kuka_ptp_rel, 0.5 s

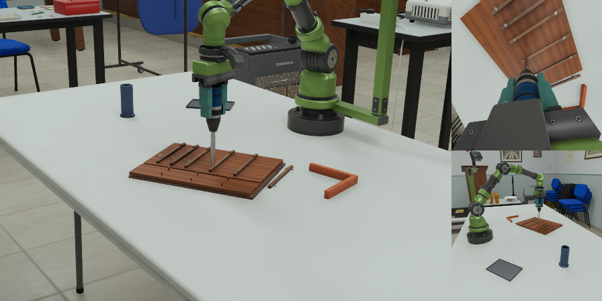R joints -16 35 3 73 -27 85 72, 482 154 165, 0 0 -100, -98 -22 0, 37. Camera 1341 1396 598, -55 -76 -33, -81 58 2

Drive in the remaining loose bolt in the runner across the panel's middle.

PTP_REL {A1 4.93, A2 0.31, A3 7.98, A4 0.32, A5 -4.65, A6 -0.38, A7 -41.01}
GRIP(0.0)
